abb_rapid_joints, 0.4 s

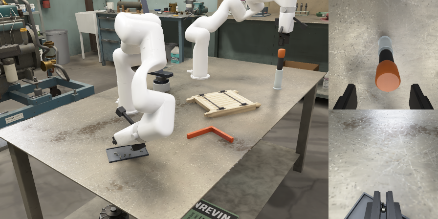R joints -22 46 -15 94 -19 95 154, 316 -640 53, -87 6 -48, 7 100 0, 6. L joints 106 -59 -75 100 -56 97 -149, 556 384 271, 0 0 -100, -2 -100 0, 62. Camera 1088 -1303 596, -58 71 -39, 78 62 -3
T_ROB_R: MoveAbsJ [-22.1,46.0,-14.9,93.7,-18.8,95.4,153.9], vmax, fine, tool0;
T_ROB_R: g_MoveTo 6.1;
T_ROB_L: MoveAbsJ [105.7,-58.6,-75.0,100.3,-56.0,97.1,-148.6], vmax, fine, tool0;
T_ROB_L: g_MoveTo 61.9;

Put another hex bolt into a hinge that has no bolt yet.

T_ROB_R: MoveAbsJ [-14.8,20.2,-11.0,119.6,-18.8,79.5,156.8], vmax, fine, tool0;
T_ROB_R: g_MoveTo 0.2;
